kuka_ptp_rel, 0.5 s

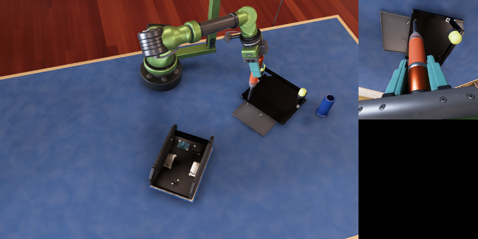R joints 21 53 107 124 -91 83 31, 217 305 181, 21 29 -94, -82 57 -1, 35. Camera 962 -178 1086, -55 15 -82, 26 97 0

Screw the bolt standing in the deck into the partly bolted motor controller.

PTP_REL {A1 -0.73, A2 0.83, A3 -0.49, A4 0.52, A5 -1.24, A6 0.19, A7 0.94}
GRIP(24.6)
